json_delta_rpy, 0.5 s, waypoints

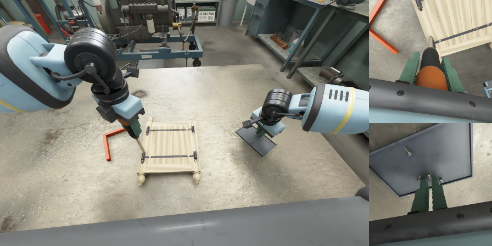R 497 -371 781, 9 -24 -97, 93 37 -1, 8. L 444 130 953, 0 1 -100, -58 -81 0, 37. Base. Head -5 52. Camera 201 -7 1270, 61 -5 -79, -9 -100 0

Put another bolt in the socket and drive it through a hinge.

{"right": {"position": {"x": -0.1, "y": 0.9, "z": -5.5}, "rotation": {"roll": 0.0, "pitch": -0.1, "yaw": 0.2}, "grip": 0.08}, "left": {"position": {"x": -0.5, "y": -0.2, "z": -4.8}, "rotation": {"roll": 0.0, "pitch": -0.1, "yaw": 0.0}, "grip": 0.00}, "base": {"forward": 0.0, "left": 0.2, "turn_left": 0.0}}
